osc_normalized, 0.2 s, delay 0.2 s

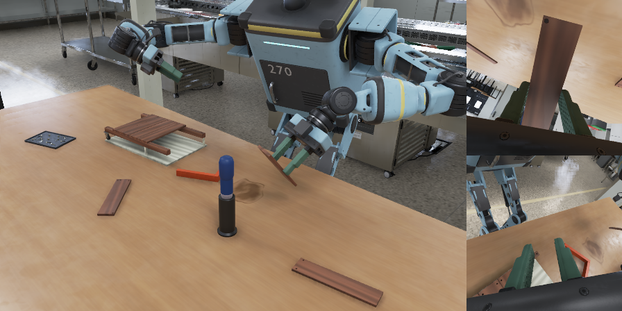R 421 -262 234, -39 74 -54, 49 67 56, 30. L 605 239 139, 67 -36 -65, 31 93 -20, 42. Base. Camera 1426 682 619, -73 -52 -44, -58 81 0

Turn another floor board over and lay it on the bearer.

[0.018, 0.078, 0.010, 0.123, 0.160, -0.108, 0.45, -0.073, -0.295, 0.077, -0.088, -0.167, -0.246, 0.36, 0.000, 0.000, 0.000]
